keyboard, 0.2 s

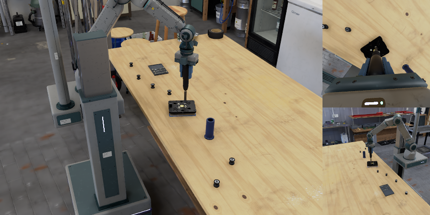R 117 801 1561, 0 100 -1, 89 0 -45, 35. Base. Camera 1006, -1 54 84, 100 1 0

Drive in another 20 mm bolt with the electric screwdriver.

> x10
